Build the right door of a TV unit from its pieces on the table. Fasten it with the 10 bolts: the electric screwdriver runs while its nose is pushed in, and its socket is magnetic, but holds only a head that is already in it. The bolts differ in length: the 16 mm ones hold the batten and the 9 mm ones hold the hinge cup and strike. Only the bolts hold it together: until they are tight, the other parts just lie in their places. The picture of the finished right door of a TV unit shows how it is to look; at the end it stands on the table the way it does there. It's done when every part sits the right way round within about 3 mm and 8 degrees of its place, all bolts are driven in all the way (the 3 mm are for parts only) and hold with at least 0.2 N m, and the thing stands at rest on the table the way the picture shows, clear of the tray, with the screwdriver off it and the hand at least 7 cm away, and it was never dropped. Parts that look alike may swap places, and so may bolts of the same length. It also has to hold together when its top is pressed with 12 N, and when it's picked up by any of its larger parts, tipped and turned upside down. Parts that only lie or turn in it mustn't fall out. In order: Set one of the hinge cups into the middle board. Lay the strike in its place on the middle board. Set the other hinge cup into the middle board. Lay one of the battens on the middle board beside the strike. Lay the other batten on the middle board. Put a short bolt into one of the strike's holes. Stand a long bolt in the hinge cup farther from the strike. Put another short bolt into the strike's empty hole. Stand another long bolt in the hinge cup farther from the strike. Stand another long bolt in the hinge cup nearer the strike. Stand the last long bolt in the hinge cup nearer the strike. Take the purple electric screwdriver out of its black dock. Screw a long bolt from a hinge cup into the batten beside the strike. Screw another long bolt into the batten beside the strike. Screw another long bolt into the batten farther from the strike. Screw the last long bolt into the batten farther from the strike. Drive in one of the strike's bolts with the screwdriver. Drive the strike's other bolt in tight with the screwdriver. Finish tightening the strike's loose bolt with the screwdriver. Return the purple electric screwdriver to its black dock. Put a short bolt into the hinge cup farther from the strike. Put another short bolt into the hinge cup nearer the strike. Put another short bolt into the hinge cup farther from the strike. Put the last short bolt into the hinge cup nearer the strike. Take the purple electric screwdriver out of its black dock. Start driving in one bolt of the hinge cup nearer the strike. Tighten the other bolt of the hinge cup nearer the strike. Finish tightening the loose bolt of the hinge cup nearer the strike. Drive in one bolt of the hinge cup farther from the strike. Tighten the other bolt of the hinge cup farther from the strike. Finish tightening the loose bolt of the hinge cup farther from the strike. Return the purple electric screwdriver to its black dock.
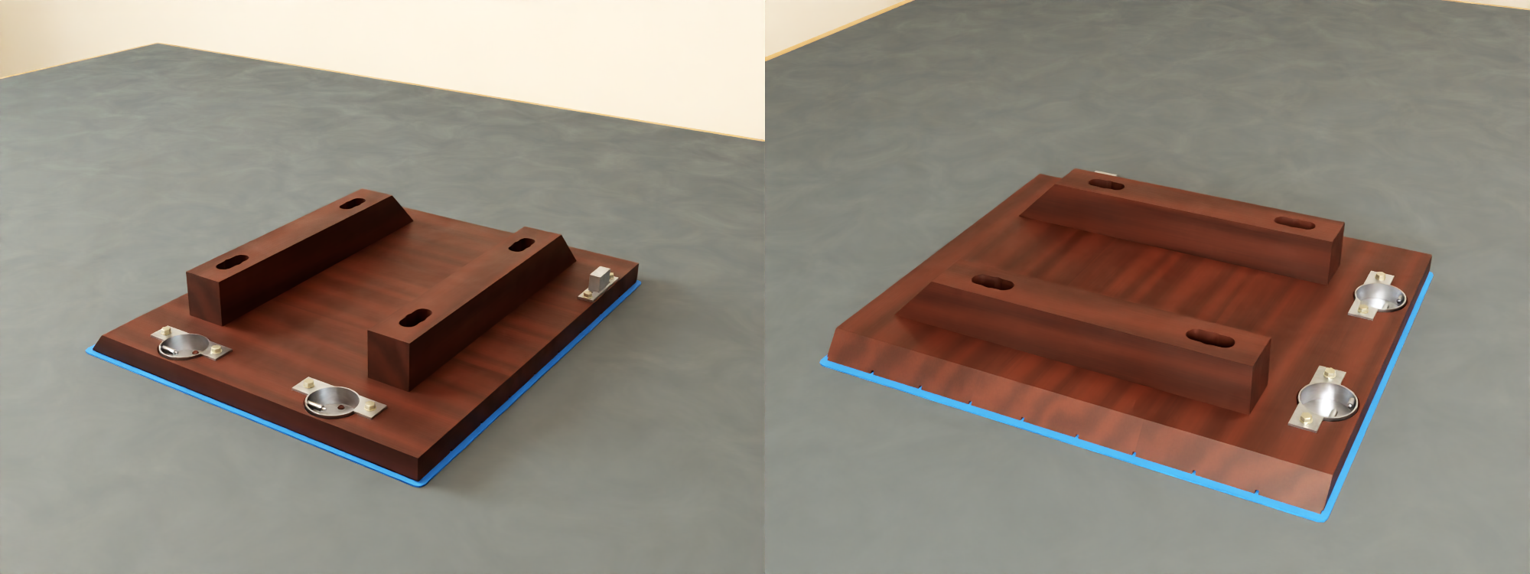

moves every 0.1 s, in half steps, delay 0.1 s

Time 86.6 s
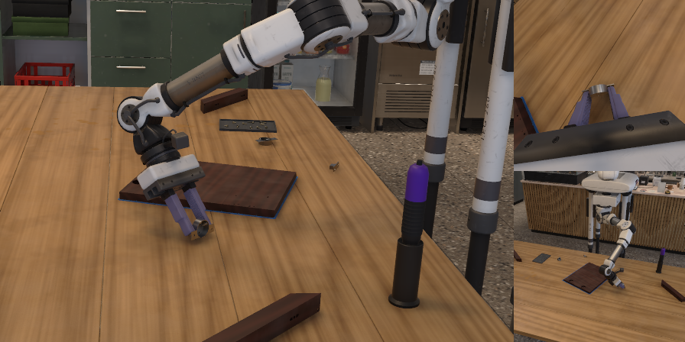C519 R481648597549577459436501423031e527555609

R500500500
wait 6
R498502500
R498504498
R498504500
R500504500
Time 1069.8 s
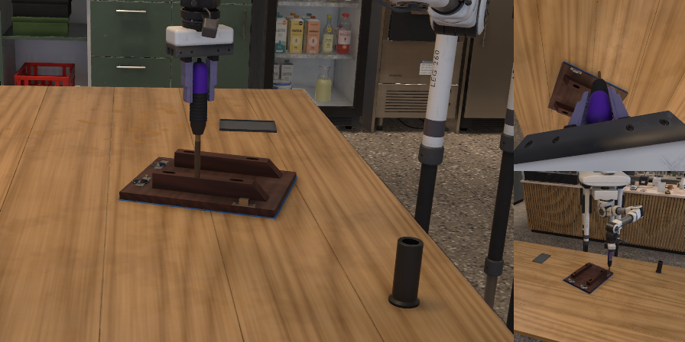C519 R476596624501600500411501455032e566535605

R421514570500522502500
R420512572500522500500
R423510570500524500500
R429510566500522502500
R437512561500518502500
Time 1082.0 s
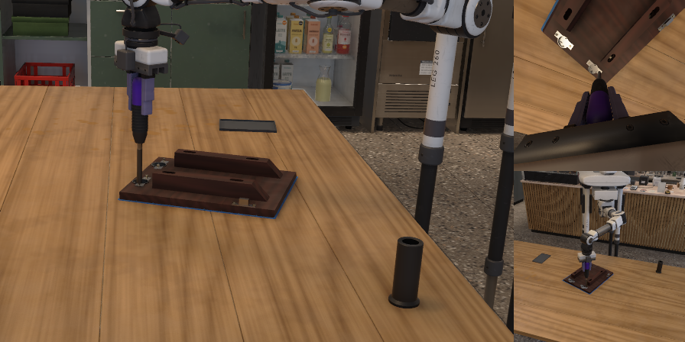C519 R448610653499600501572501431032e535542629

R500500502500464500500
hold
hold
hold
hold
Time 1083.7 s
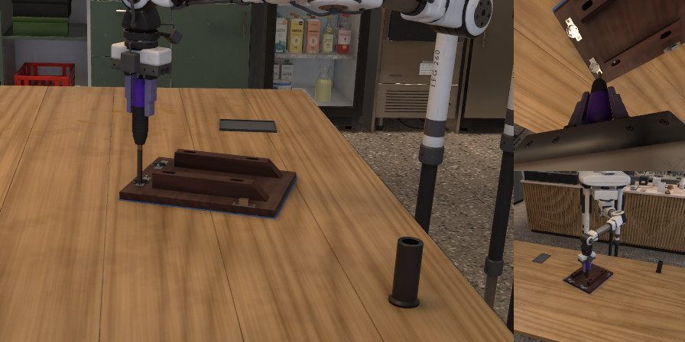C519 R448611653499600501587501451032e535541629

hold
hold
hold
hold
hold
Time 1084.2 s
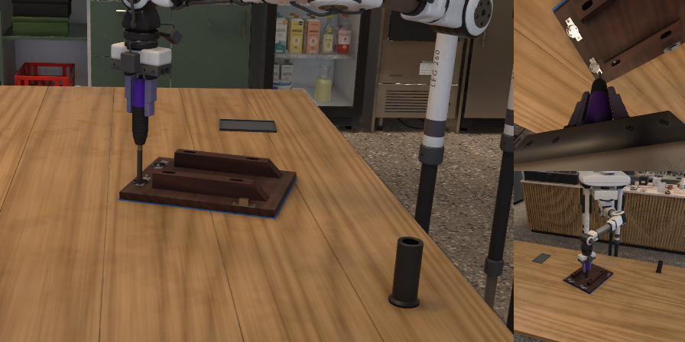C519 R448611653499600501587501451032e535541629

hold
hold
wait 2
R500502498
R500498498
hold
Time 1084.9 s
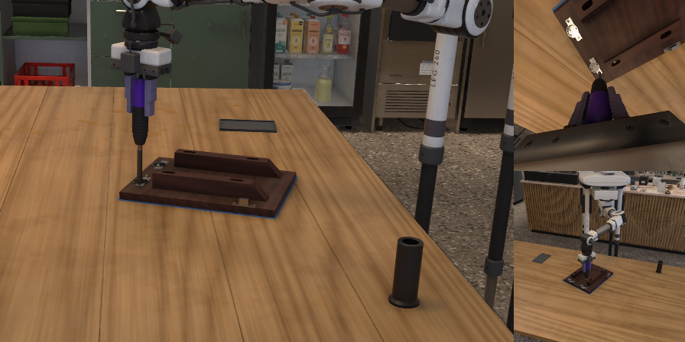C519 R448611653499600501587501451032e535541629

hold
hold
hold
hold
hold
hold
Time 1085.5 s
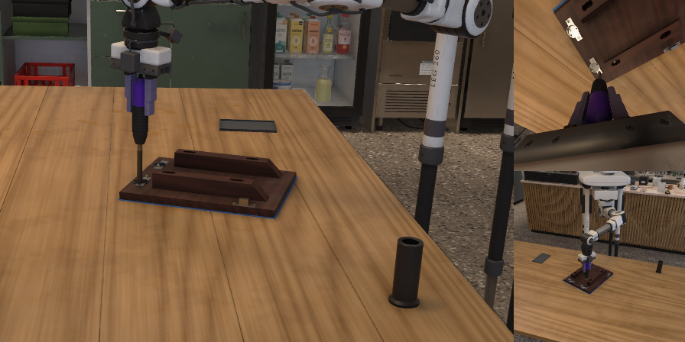C519 R448610653499600501587501451032e535541629

hold
hold
hold
hold
hold
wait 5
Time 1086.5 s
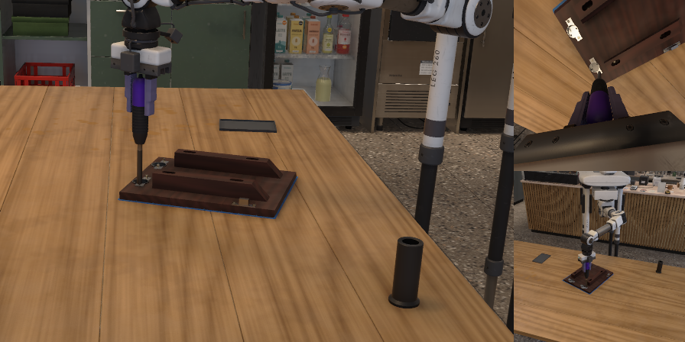C519 R448610653499600501587501451032e535541629

hold
hold
hold
hold
hold
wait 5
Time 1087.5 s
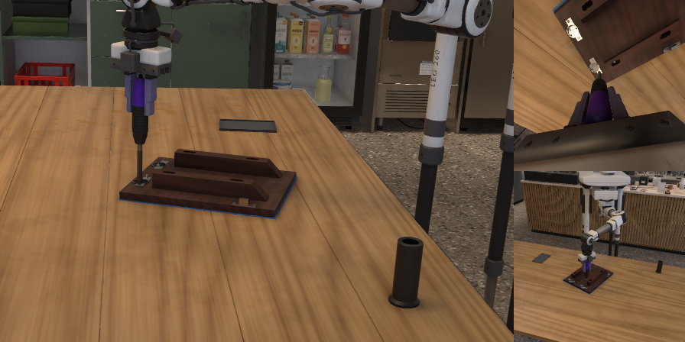C519 R448610653499600501587501451032e535541629

hold
hold
hold
hold
hold
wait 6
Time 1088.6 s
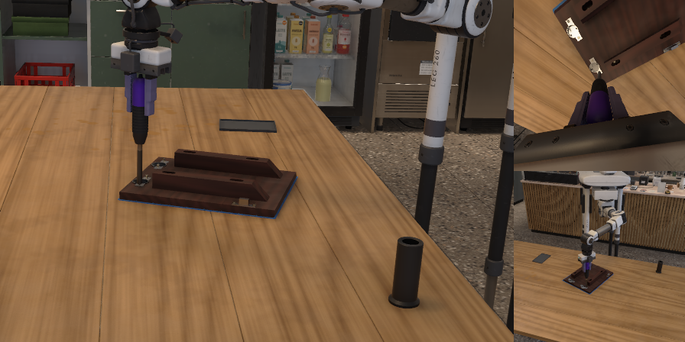C519 R448610653499600501587501451032e535541629

hold
hold
hold
hold
hold
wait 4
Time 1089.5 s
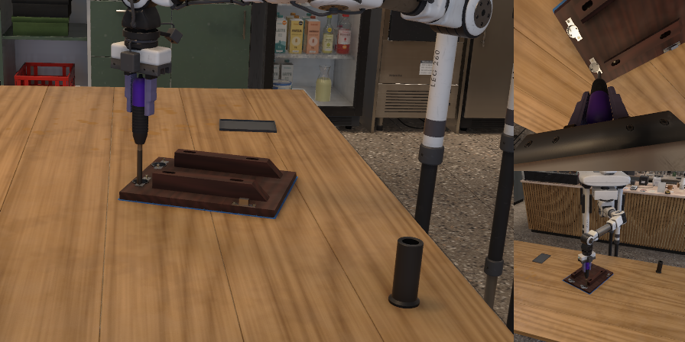C519 R448610653499600501587501451032e535541629

hold
hold
hold
hold
hold
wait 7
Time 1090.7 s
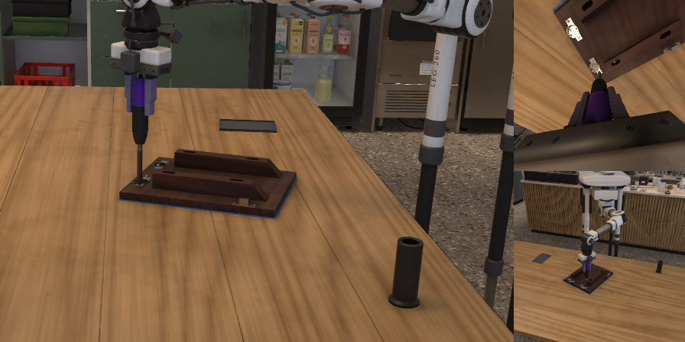C519 R448610653499600501587501451032e535541629

hold
hold
hold
hold
hold
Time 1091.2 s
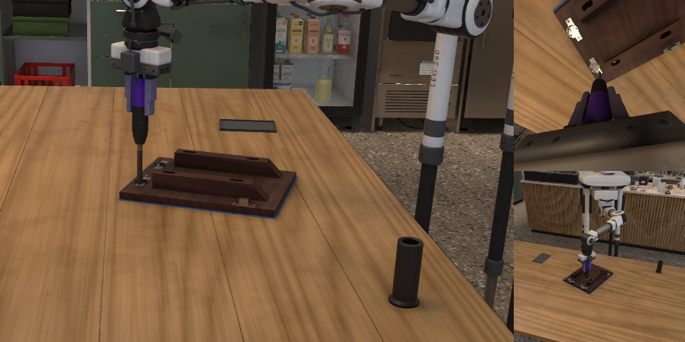C519 R448610653499600501587501451032e535541629

hold
hold
hold
hold
hold
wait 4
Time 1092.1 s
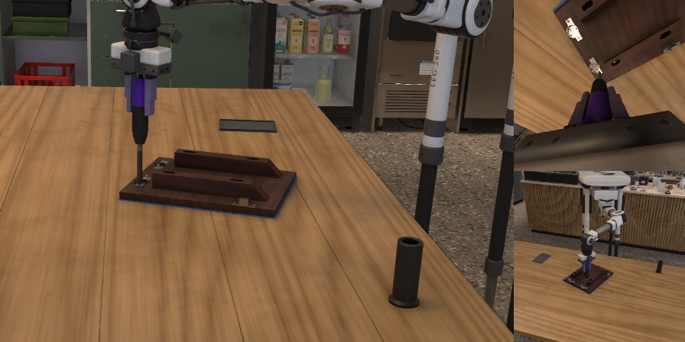C519 R448610653499600501587501451032e535541629

hold
hold
R500500500498500498500
hold
hold
hold
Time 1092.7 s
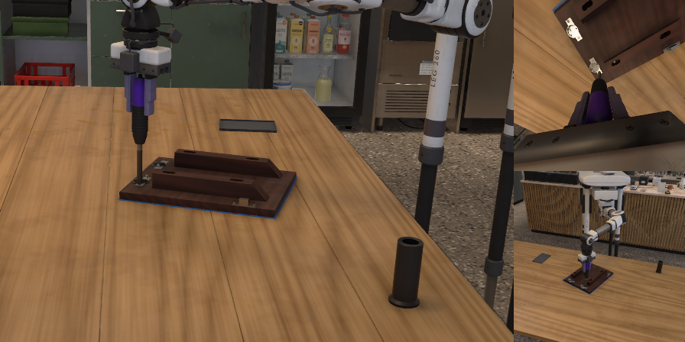C519 R447610653500600500587501451032e535541629

hold
hold
hold
hold
hold
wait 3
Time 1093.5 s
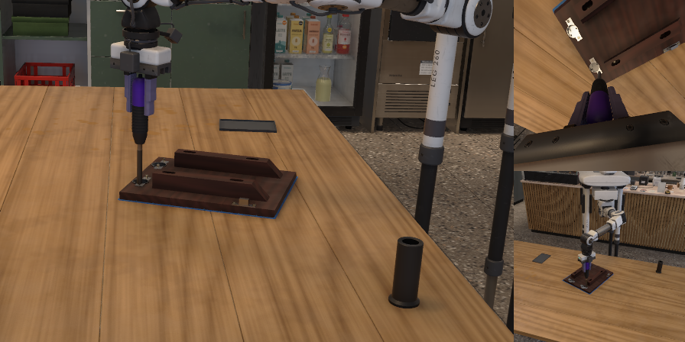C519 R447610653500600501587501451032e535541629

hold
hold
hold
hold
hold
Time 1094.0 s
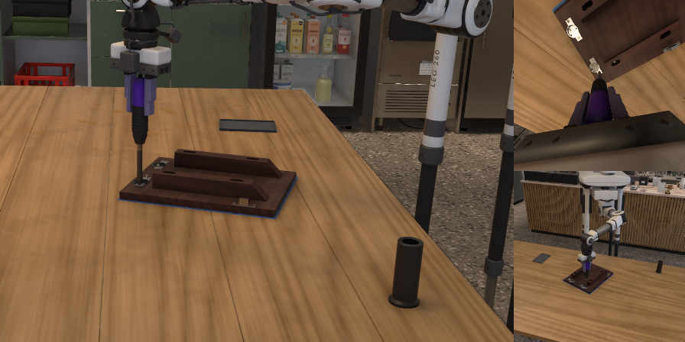C519 R447610653500600501587501451032e535541629

hold
hold
R502496498
R502488498
R500476498
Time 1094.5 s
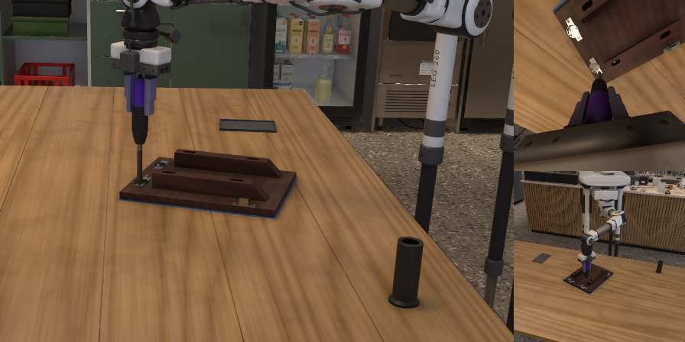C519 R447610653500600501587501451032e535541629

R500464500498502500500
R500466506500512500500
R502480510500524500500
R504490512500532500500
R506494512500536500500
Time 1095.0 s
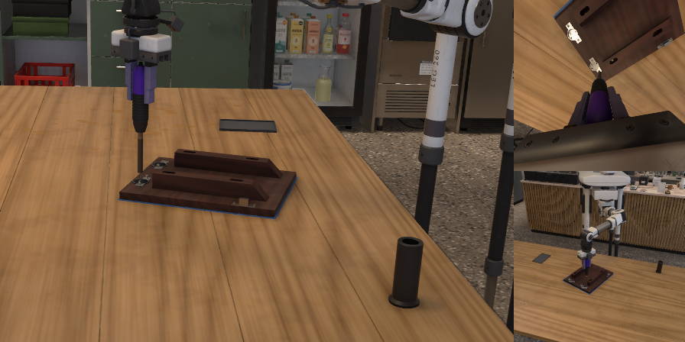C519 R448604654500600500583500444032e535538630

R504494512500538500500
R504494510500538500500
R504494510500536500500
R504494508500536500500
R504496510500536500500
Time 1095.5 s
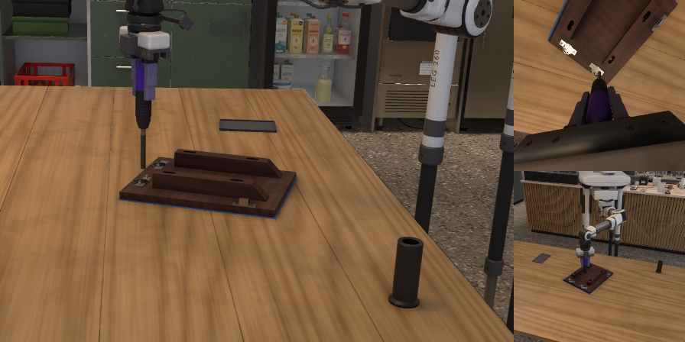C519 R449603656500600500560500420032e535538629

R504496510500536500500
R504496512502536500500
R502494512502536500500
R502496510500536500500
R504496512500538500500
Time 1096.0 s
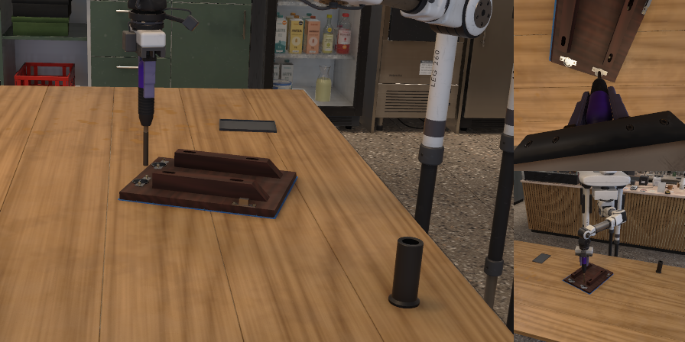C519 R450602659500600501531501405032e535539629

R504498512500538500500
R504498510500536500500
R502500510500536500500
R502500510500536500500
R502504510500530500500
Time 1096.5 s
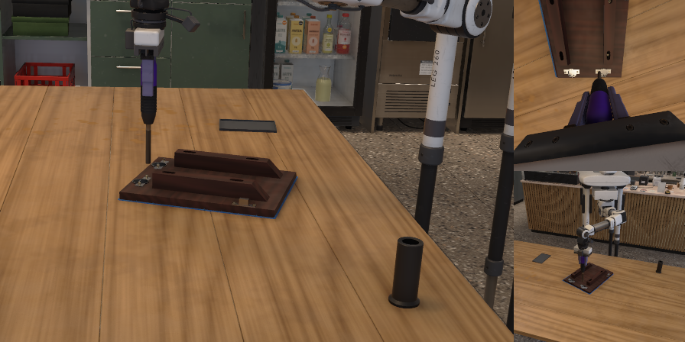C519 R451602662500600501497501400032e535539629

R504510506500520500500
R502512504500510500500
R502506500500504500500
R500500500
hold
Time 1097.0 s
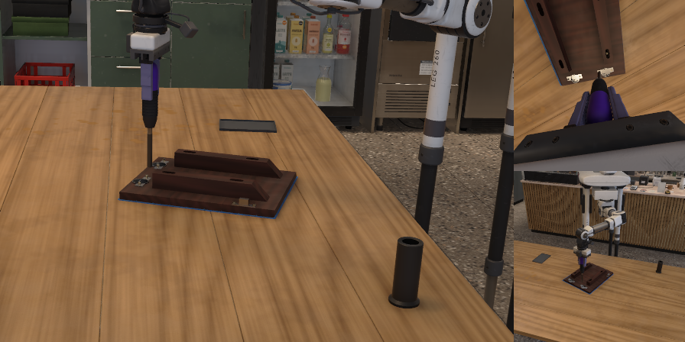C519 R452605663500600501481501402032e535541629

hold
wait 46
R498504496504500502500
R496512490508500502500
R496518488510500502500
R496518492
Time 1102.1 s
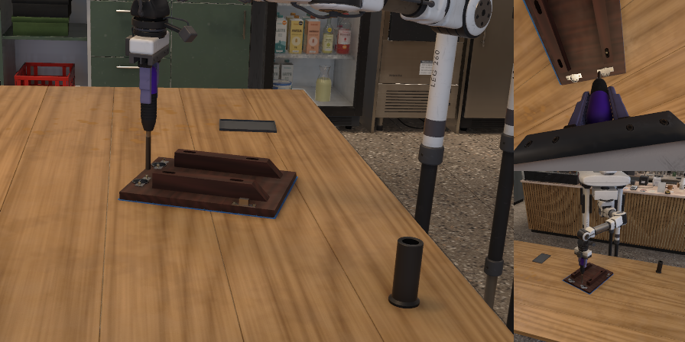C519 R451607662499600504481504402032e536542628

R498510496504500500500
hold
R500498500500500500500
hold
hold
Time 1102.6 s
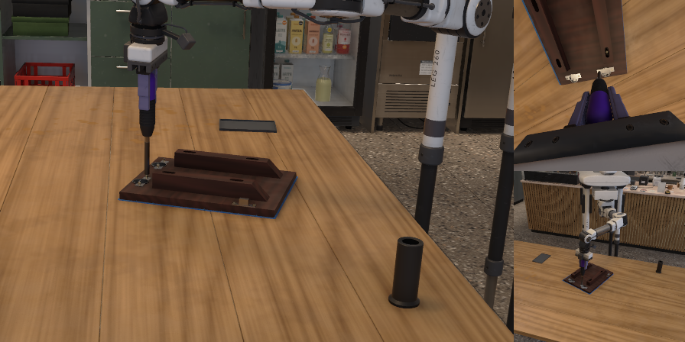C519 R450609661499600507481506402032e536545627

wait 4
R500500500
R500502500
hold
R500500500
hold
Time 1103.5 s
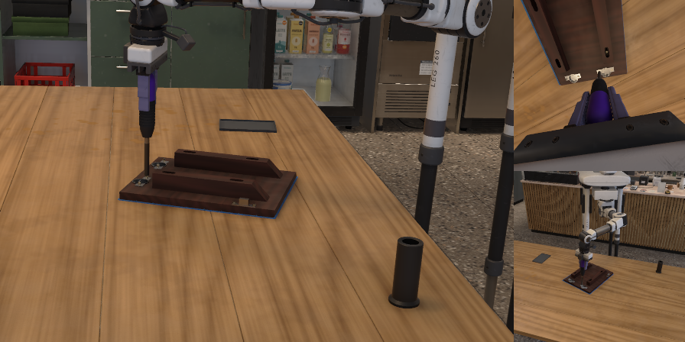C519 R450610661499600507481506402032e536545627

hold
R500500500
R500500500500498500500
R500500502500490500500
R500500502500480498500
R500500502500468498500
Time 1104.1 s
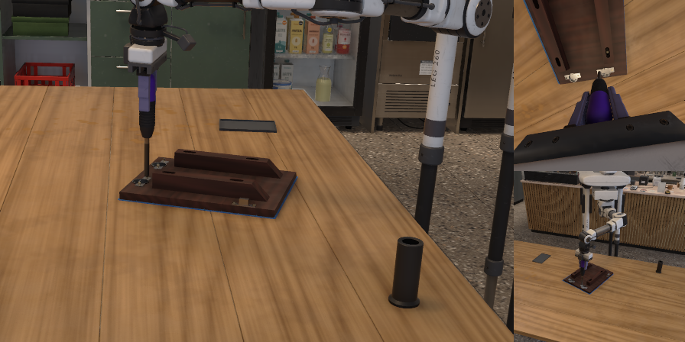C519 R450610661499600506486506401032e536545627

R500502500500456498500
R500502500500444498500
R500502500500434496500
R500502502500426496500
R500502500500420496500
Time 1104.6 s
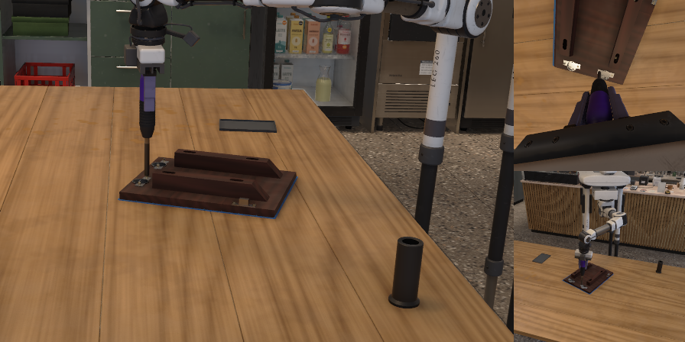C519 R450610662499600507533506406032e536543627

R500502500500416496500
R498502502498422494500
R496500510492444496500
R496500516488458496500
R498500512492444498500
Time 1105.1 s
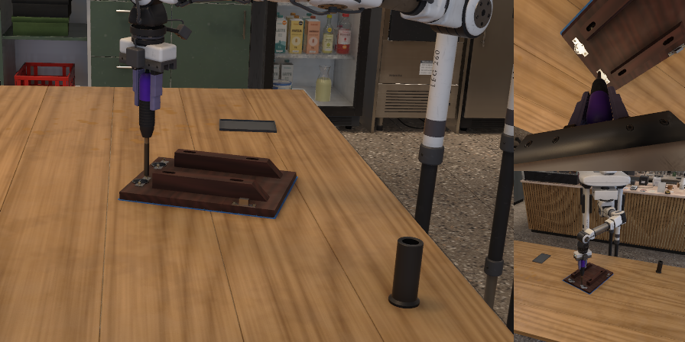C519 R450610663499600503582502443032e535541629

R498498504496422500500
R498498500500412502500
R498498500500422502500
R498498500500454500500
hold
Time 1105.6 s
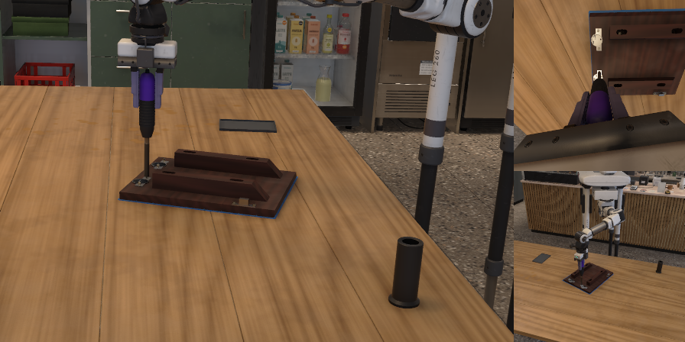C519 R449610664500600500600500504032e533538632

hold
hold
R500498500500500502500
hold
hold
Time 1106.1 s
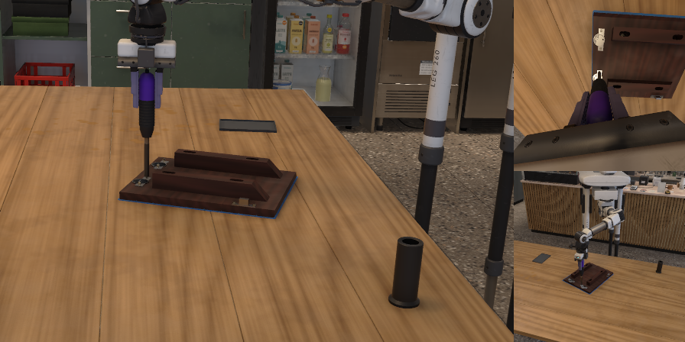C519 R449610664500600500600500507032e533537632

hold
hold
R500500500
R500506500
R500510500
R500512500
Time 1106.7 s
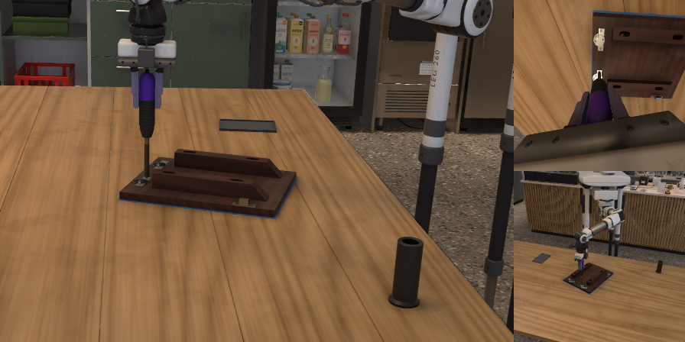C519 R449610664500600500600500507032e533537632

R500512500
R500512500
R500514500
hold
hold
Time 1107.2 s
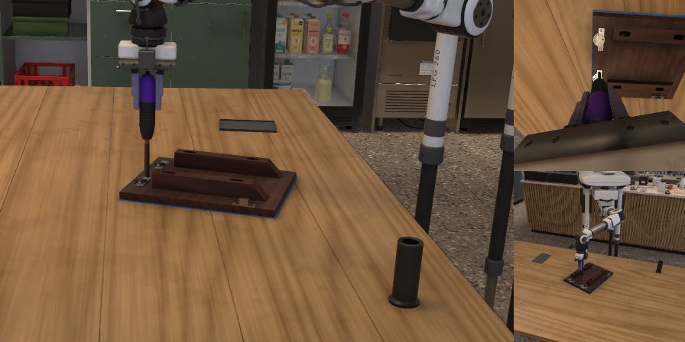C519 R449611664500600500600500507032e533538632

R500514500
hold
R498516500
hold
hold
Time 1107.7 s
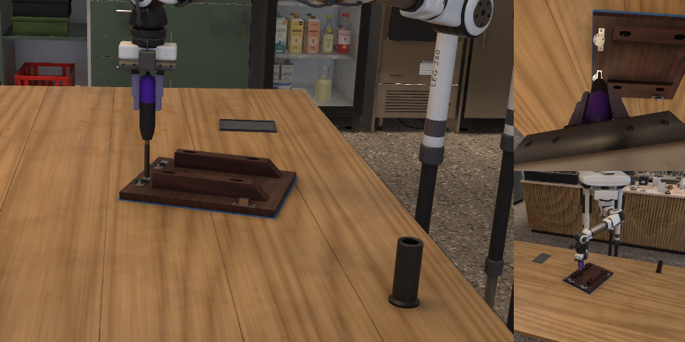C519 R449611664500600500600500507032e533538632

R500516500
hold
hold
hold
hold
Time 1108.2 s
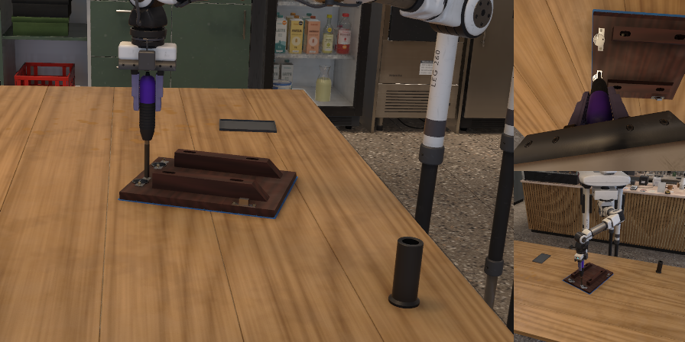C519 R449612664500600500600500507032e533538632

hold
R500516500
hold
hold
hold
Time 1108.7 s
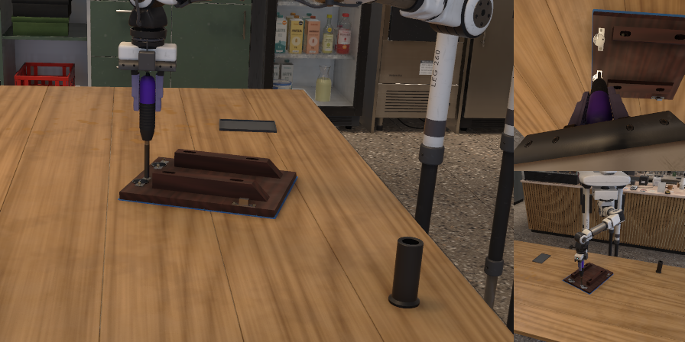C519 R449612664500600500600500507032e533538632

R498516500
hold
R500516500
R500516500
hold
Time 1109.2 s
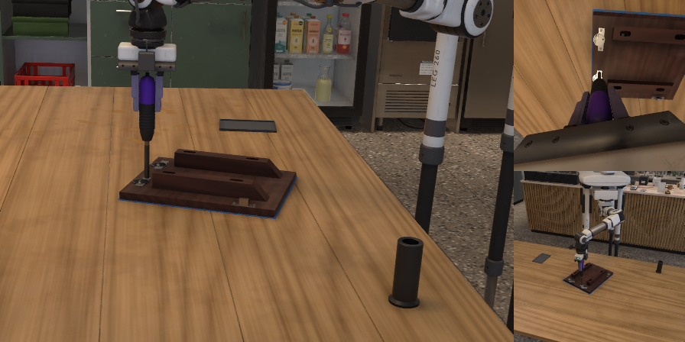C519 R449612664500600500600500507032e533538632

hold
hold
R500516500
hold
hold
